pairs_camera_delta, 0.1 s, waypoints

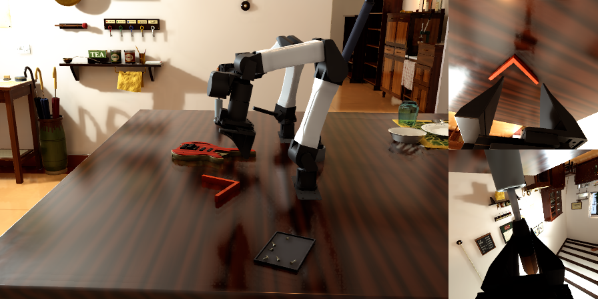R -30 -319 2197, -71 -7 70, -70 19 -69, 28. L 59 4 1305, -19 95 27, 14 29 -95, 72. Camera 1262, 1 -96 -28

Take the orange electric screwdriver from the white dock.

R: position x=+0 y=-25 z=-7 rotation rx=+0.0 ry=+0.1 rz=-0.1 grip=-10 | L: position x=-1 y=+0 z=-1 rotation rx=-0.7 ry=+0.4 rz=+0.3 grip=-1
